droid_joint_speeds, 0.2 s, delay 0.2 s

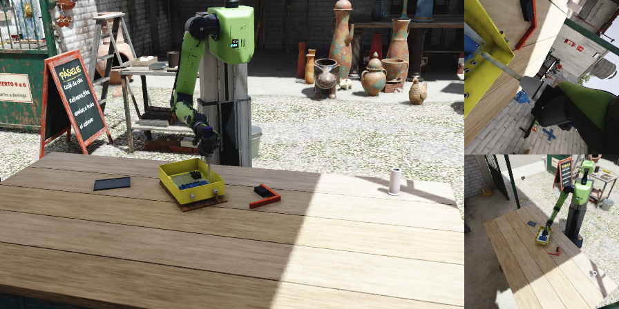R joints 3 19 92 -14 -72, 615 -335 975, 75 -65 -11, 65 76 -10, 0, tips 36 63 103, 20 35 71, 6 34 70, -9 30 66. Torso joints 801. Base. Camera 2177 -756 1590, -88 30 -37, 34 94 -3

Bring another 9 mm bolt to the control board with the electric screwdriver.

[0.00, 0.00, 0.00, 0.00, 0.00, 1.00, 0.000, 0.000, 0.000, 0.000, 0.000, 0.000, -0.007, 0.000, 0.000, 0.000, 0.000, 0.000, 0.000, 0.000, 0.000, 0.00]
